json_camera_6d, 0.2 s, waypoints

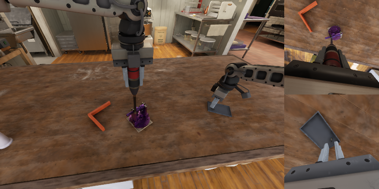R 384 52 617, -4 74 68, -70 46 -54, 20. L -28 -42 391, -1 75 66, 99 -10 13, 37. Base. Camera 476, 0 -76 -65
{"right": {"position": [0.384, 0.052, 0.617], "rotation": [0.711, 0.496, -0.499, -0.702, 0.460, -0.543], "gripper": 0.020}, "left": {"position": [-0.028, -0.042, 0.391], "rotation": [-0.163, -0.651, 0.742, 0.987, -0.102, 0.127], "gripper": 0.037}, "base": [0.000, 0.000, 0.000]}

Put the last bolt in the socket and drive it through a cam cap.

{"right": {"position": [0.384, 0.052, 0.617], "rotation": [0.720, 0.490, -0.492, -0.693, 0.466, -0.550], "gripper": 0.020}, "left": {"position": [-0.028, -0.043, 0.390], "rotation": [-0.163, -0.651, 0.742, 0.987, -0.102, 0.127], "gripper": 0.000}, "base": [0.000, 0.000, 0.000]}
